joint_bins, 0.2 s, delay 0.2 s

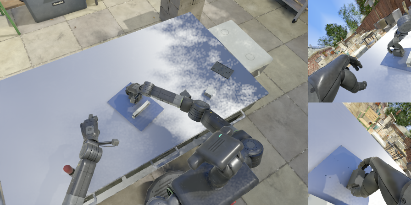R joints 71 2 -62 45 39 -54 24, 694 -2 49, 4 0 -100, 95 29 4, 66, tips 14 6 124, 23 87 125, 6 87 125, -10 42 59, -21 40 54. L joints 93 79 -85 122 54 -41 45, 515 288 257, 41 -12 -91, -87 24 -42, 43, tips 15 -18 125, 24 -76 125, 6 -76 125, -10 -40 66, -21 -39 59. Torso joints 253. Base. Camera 23 293 1244, 41 -28 -87, -50 -86 4

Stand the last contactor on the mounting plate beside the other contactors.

134 130 129 136 130 118 130 177 128 128 128 128 128 128 128 128 128 128 128 129 128 128 129 128 128 128 128 128 128 128 115 128 128 128 128 128 128 128 128 128 128 128 128 128 128 128 128 128 128 128
